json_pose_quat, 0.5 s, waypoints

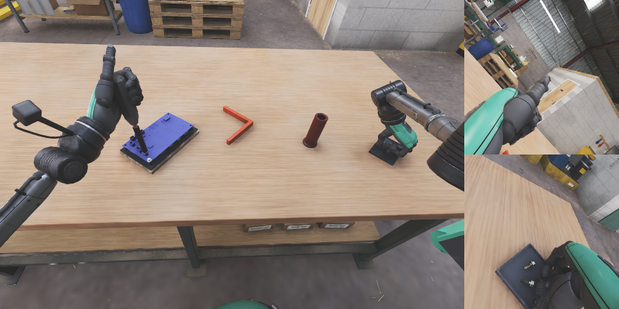R 422 -684 -1, 0 0 -100, -72 -69 0, 2, tips 18 34 107, 18 60 107, 6 44 74, -10 40 66, -21 39 59. L 571 2 274, 18 -97 15, -97 -20 -15, 0, tips 67 -95 80, 22 -42 78, 5 -37 74, -11 -36 71, -29 -44 75. Base. Head -18 42. Camera 139 -25 517, 61 -23 -76, -31 -95 4
{"right": {"position": [0.422, -0.684, -0.001], "rotation": [0.001, -0.919, 0.394, 0.002], "gripper": 0.002, "thumb": [0.018, 0.034, 0.107], "index": [0.018, 0.060, 0.107], "middle": [0.006, 0.044, 0.074], "ring": [-0.010, 0.040, 0.066], "little": [-0.021, 0.039, 0.059]}, "left": {"position": [0.571, 0.002, 0.274], "rotation": [0.442, 0.466, -0.454, 0.618], "gripper": 0.000, "thumb": [0.067, -0.095, 0.080], "index": [0.022, -0.042, 0.078], "middle": [0.005, -0.037, 0.074], "ring": [-0.011, -0.036, 0.071], "little": [-0.029, -0.044, 0.075]}, "base": [0.000, 0.000, 0.000], "head": [-0.316, 0.732]}

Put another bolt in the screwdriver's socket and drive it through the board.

{"right": {"position": [0.422, -0.684, -0.002], "rotation": [0.001, -0.921, 0.390, 0.002], "gripper": 0.000, "thumb": [0.018, 0.037, 0.105], "index": [0.019, 0.056, 0.106], "middle": [0.006, 0.044, 0.073], "ring": [-0.010, 0.041, 0.065], "little": [-0.021, 0.039, 0.060]}, "left": {"rotation": [0.444, 0.465, -0.456, 0.615], "thumb": [0.065, -0.095, 0.080], "index": [0.021, -0.043, 0.075], "middle": [0.005, -0.039, 0.070], "ring": [-0.011, -0.037, 0.068], "little": [-0.029, -0.044, 0.073]}, "head": [-0.319, 0.732]}
